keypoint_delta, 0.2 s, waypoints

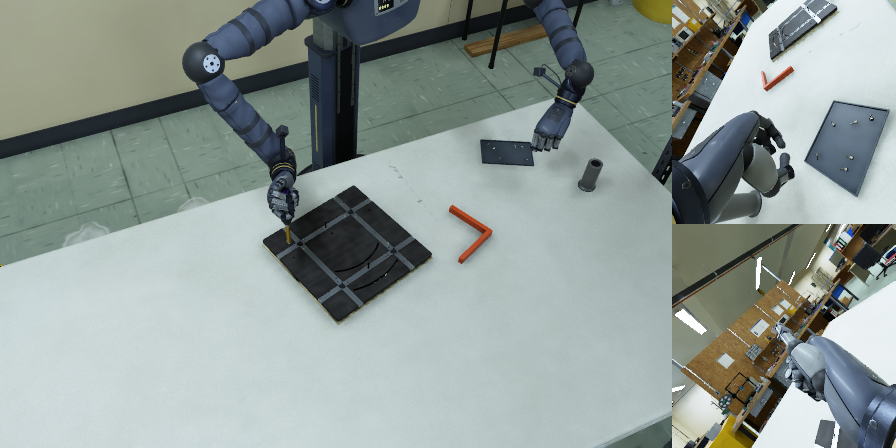R -71 1129 1001, 71 -13 -69, -70 -18 -69, 0, tips 65 95 80, 22 33 64, 5 30 59, -12 26 53, -28 40 71. L 568 1294 1362, 0 100 0, 61 0 79, 1, tips 18 -35 106, 18 -59 108, 6 -43 74, -10 -40 66, -21 -39 59. Base. Camera 1369, 0 77 64, 100 0 0

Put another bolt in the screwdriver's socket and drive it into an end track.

R497519499498501499498501499t499501500i500500498m500502500r501501498l500500497 L500500500t500500500i501500500m500500500r500500500l500500500
